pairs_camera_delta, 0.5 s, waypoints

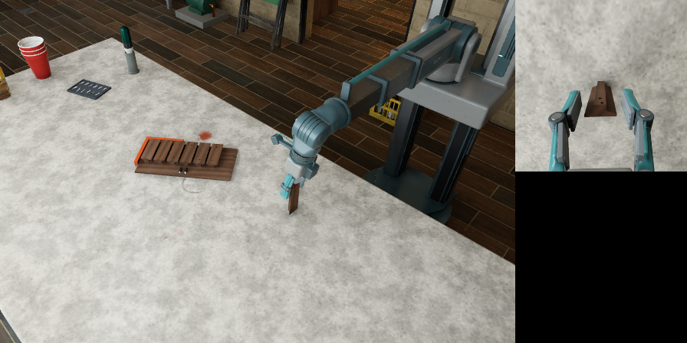R 97 45 1194, -14 63 76, 69 -49 53, 52. Base. Camera 936, 0 -73 -68

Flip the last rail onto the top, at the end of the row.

position x=+9 y=+12 z=-1 rotation rx=+25.0 ry=-17.6 rz=+19.1 | base forward=+0 left=+0 turn_left=+0.0
